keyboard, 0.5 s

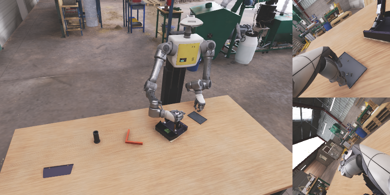R 319 915 1090, 93 -2 36, 36 -2 -93, 0, tips 22 61 116, 21 38 76, 5 37 76, -10 34 69. L 494 1078 1327, -8 100 -3, -40 0 92, 7, tips 17 -34 122, 19 -67 123, 7 -47 80, -11 -43 71. Base. Camera 1892, 2 58 81, 100 -4 0

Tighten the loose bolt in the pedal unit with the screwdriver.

R> f2 w1 middle 0 0 1 ring -1 0 1 L> x1
